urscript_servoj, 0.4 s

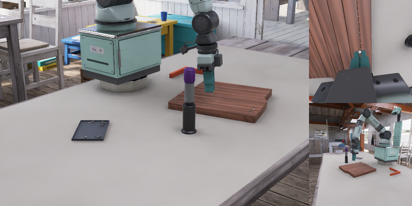R joints 4 46 5 118 -14 11 -6, 434 -21 85, 9 2 -100, 34 -94 1, 6. Camera 1287 -1265 583, -62 70 -34, 75 66 -1
servoj([0.0670, 0.8014, 0.0951, 2.0603, -0.2472, 0.1976, -0.1089])
rq_move(239)

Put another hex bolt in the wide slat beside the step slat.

servoj([-0.0924, 0.8772, 0.0660, 1.8885, -0.1679, 0.1373, 0.0123])
rq_move(255)
